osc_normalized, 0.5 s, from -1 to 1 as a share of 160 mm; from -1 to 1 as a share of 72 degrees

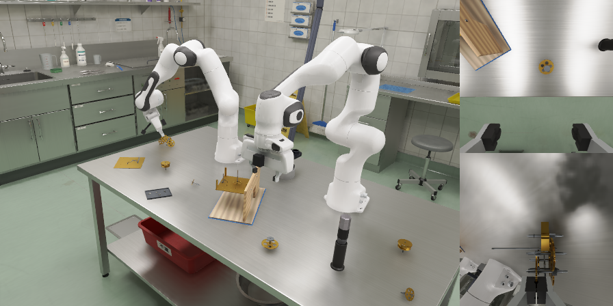R 204 -764 73, -14 54 -83, -55 -74 -38, 1. L 558 277 296, 0 0 -100, 0 100 0, 80. Camera 1508 967 858, -68 -62 -39, -68 73 3

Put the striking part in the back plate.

[-0.002, 0.005, 0.175, 0.000, 0.000, 0.000, 1.00, 0.000, 0.000, 0.000, 0.000, 0.000, 0.000, -1.00]
